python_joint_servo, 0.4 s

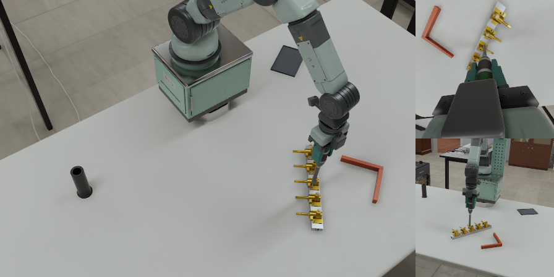R joints -11 40 -1 99 1 42 9, 498 58 195, 0 0 -100, 0 -100 0, 31. Camera 962 -648 1276, -50 35 -79, 57 82 0
arm.servo_j([-0.186, 0.698, -0.018, 1.720, 0.019, 0.728, 0.159])
arm.gripper.move(0.031)

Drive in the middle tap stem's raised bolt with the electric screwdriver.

arm.servo_j([-0.185, 0.714, -0.017, 1.723, 0.019, 0.709, 0.158])
arm.gripper.move(0.022)
